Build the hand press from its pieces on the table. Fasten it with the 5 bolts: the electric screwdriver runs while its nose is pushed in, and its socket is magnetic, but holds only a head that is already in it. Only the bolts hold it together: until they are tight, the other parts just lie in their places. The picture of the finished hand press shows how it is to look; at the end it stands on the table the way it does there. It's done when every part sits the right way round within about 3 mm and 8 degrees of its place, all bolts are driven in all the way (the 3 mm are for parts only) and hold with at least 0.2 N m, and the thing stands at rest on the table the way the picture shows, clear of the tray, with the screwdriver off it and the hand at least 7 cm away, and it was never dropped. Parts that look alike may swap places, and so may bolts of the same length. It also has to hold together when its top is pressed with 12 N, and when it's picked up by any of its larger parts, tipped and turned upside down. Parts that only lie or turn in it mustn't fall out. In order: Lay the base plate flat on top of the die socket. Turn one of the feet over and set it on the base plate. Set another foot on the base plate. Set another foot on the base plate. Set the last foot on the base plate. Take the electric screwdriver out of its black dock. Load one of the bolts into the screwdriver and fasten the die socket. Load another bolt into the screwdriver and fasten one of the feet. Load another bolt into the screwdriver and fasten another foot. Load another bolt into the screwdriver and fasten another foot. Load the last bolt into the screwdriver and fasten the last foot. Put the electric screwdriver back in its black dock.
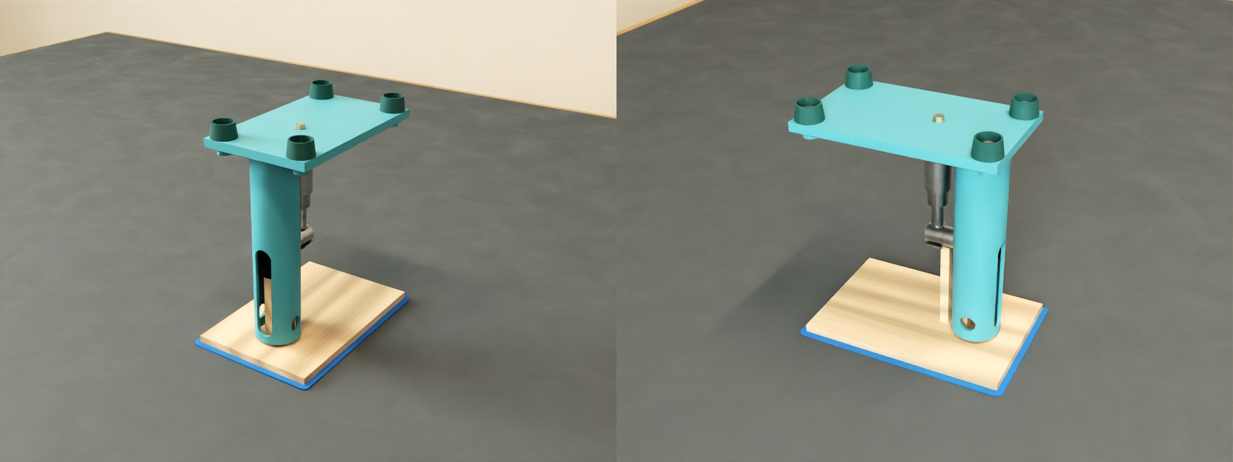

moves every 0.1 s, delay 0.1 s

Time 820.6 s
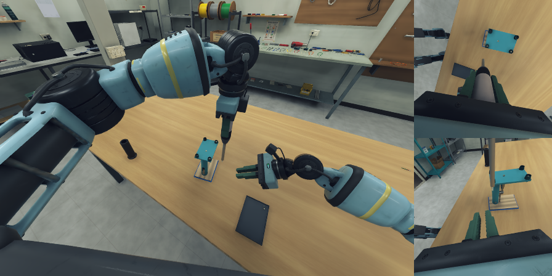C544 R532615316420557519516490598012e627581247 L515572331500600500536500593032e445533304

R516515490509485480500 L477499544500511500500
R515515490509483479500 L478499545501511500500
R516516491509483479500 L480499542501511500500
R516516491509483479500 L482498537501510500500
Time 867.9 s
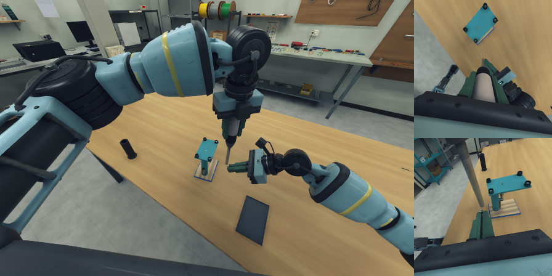C544 R522611320418551524528500596002e620590250 L520570321500600500596500527032e447529303

hold
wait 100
L501499499
L501499498
L502499497
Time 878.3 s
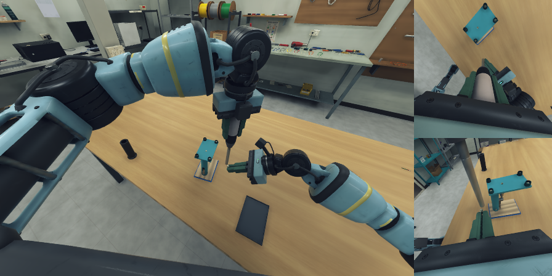C544 R522611320418551524528500596002e620590250 L520570321500600500596500527032e447529303

L503500497
L503501497
R500499500 L501502499
L500501500
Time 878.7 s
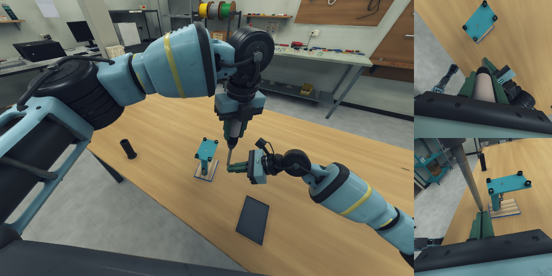C544 R522611320418551524528500596002e620590250 L521570320500600500596500527032e447530303

L499501500
L500501500500494500500
L500501500500485500500
L500500500500476500500
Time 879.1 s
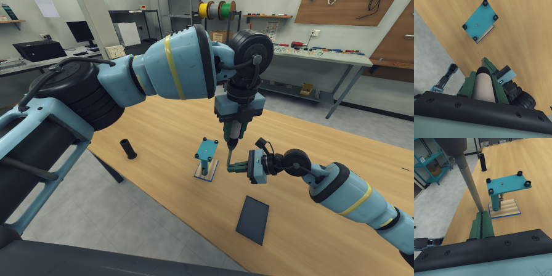C544 R522611320418551524528500596002e620590250 L521571320500600499594500533032e447530303

L500501500500469500500
L500501500500465500500
L500500500500464500500
L500500500500464500500
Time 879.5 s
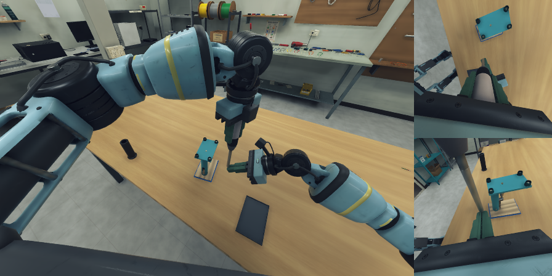C544 R522611320418552524528500596000e620590250 L522572320501600500569500572032e447529303

L500500500500464500500
L500501500500464500500
L500500499500465500500
L500500499500479500500
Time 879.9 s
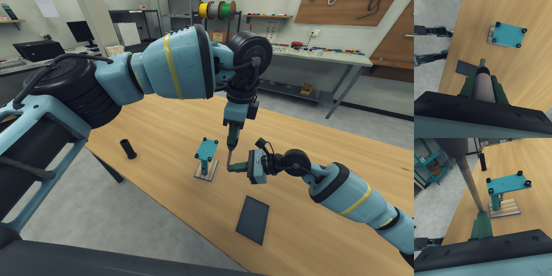C544 R522611320418552524528500596000e620590250 L522572320501600500522500598032e446528303

L500500499500501500500
L500500500499513500500
L500500500499514500500
L500500499500509500500
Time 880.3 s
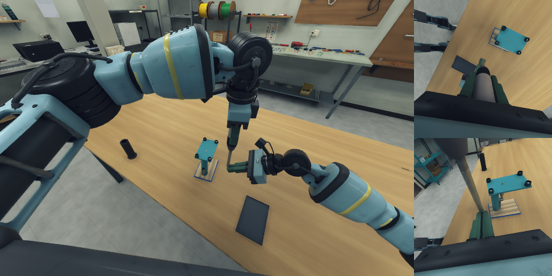C544 R522611320418551524528500596002e620590250 L522572320501600500522500598032e447528303

L500500499
hold
hold
hold
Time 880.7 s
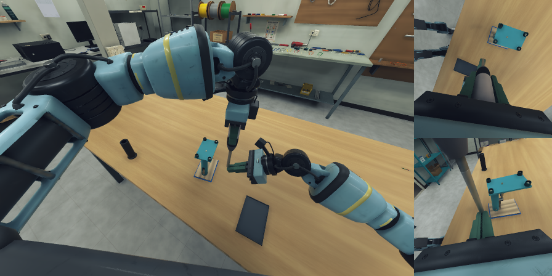C544 R522611320418552524528500596002e620590250 L522572320501600500527499596032e447528303

Le502513502
hold
hold
hold
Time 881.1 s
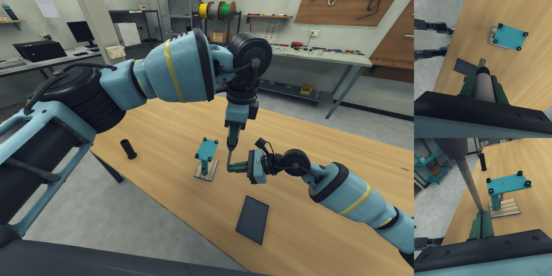C544 R522612320418552524528500596002e620590250 L522572320501600500527499596032e447532304

hold
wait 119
R500500500500500500514
R500500500500500500510
hold
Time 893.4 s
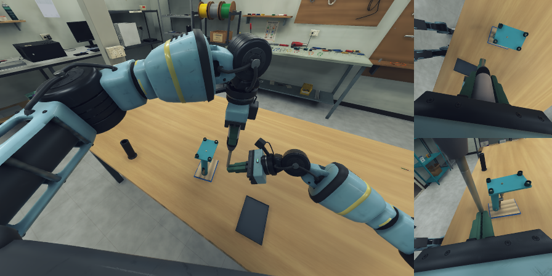C544 R522612321418551524528500596012e620590251 L522573320501600500527500596032e447532304

hold
hold
R503500499
R507501498
R514502496 L497499502500501500500
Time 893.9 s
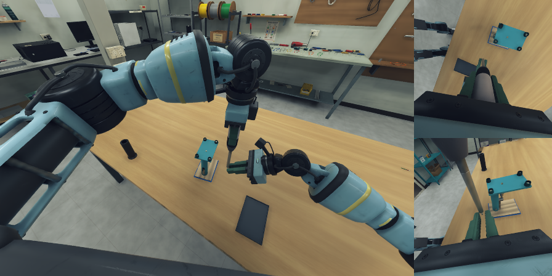C544 R523612320418551524528500596012e621590249 L522573320501600500527500596032e447532304

R520502494 L493499504500503500500
R525502492 L486499508500505500500
R527502491 L479499512500507500500
R522501493 L471499516499509500500
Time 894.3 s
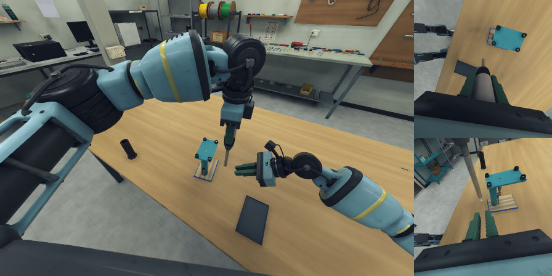C544 R532613317418552524528500596012e626587243 L517573323501600500532500595032e442533304

R515500495 L466499519499512500500
R507499498 L463498522500513500500
R502500500 L464498522500512500500
L469498519500510500500
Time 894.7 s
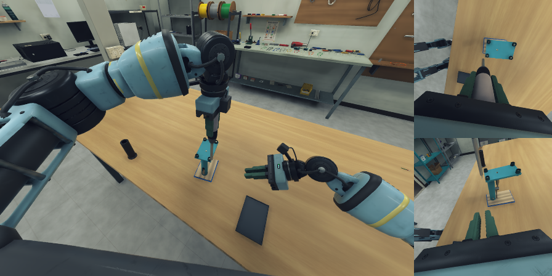C544 R538612316418551524528500596012e629586240 L503572331501600499548500587032e430534304

L476499515500509500500
L483499510500507500500
L489499506500504501500
L495499503
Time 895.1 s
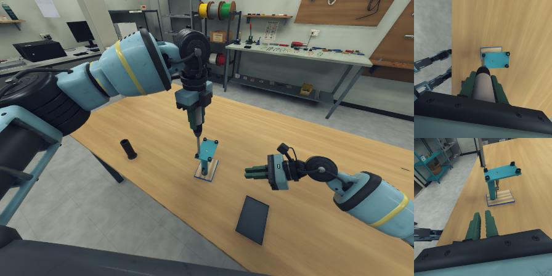C544 R538613316418552524528500596012e629586240 L493572337501600499559500581032e425535304

hold
hold
hold
hold
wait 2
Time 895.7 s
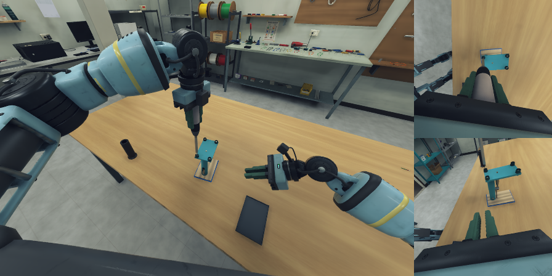C544 R538613316418552524528500596012e629586240 L492572338500600499559501581032e425535304

hold
hold
hold
hold
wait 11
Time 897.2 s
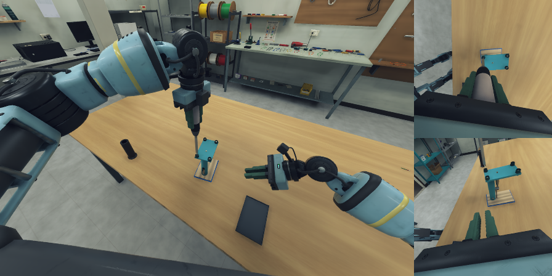C544 R538613316418552524528500596012e629586240 L492572338500600499559501581032e425535304

hold
hold
hold
hold
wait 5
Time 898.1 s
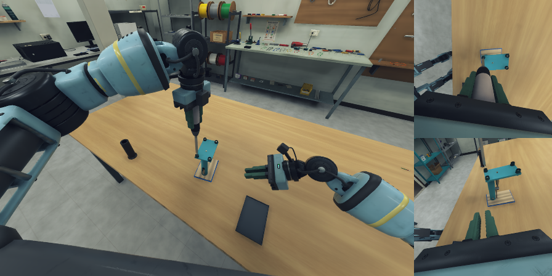C544 R538613316418552524528500596012e629586240 L492572338500600499559501581032e425535304

hold
hold
hold
hold
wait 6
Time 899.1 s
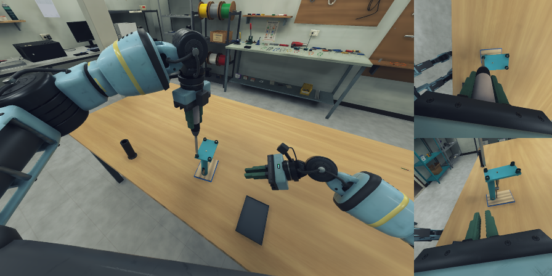C544 R538613316418552524528500596012e629586240 L492572338500600499559501581032e425535304

hold
hold
hold
hold
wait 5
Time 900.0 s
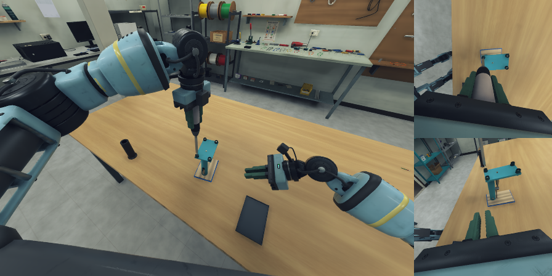C544 R538613316418552524528500596012e629586240 L492572338500600499559501581032e425535304

hold
hold
hold
hold
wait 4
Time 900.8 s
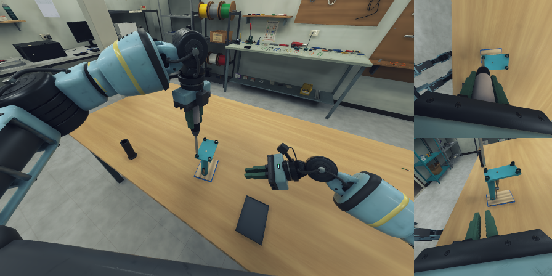C544 R538613316418552524528500596012e629586240 L492572338500600499559501581032e425535304

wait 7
L500501500
L499503500
L499505500
L499505501
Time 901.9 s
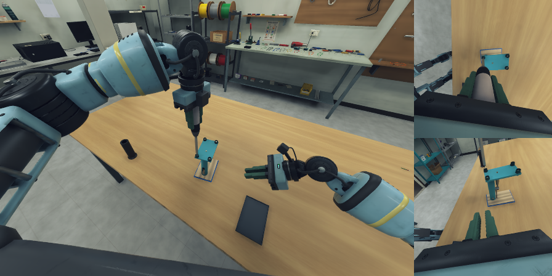C544 R538613316418552524528500596012e629586240 L492573338500600499559501581032e425536304

L500504501
L500502500
L500502500
L500502500
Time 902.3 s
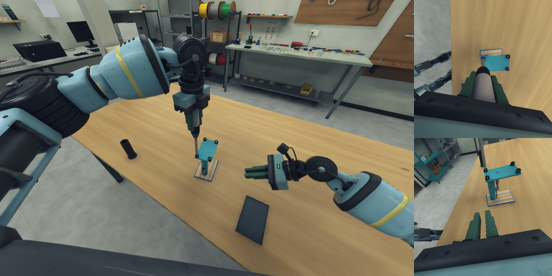C544 R538613316418552524528500596012e629586240 L492575338500600499559501581032e425536304

L500502500
L500502500
L500502500
L500502500
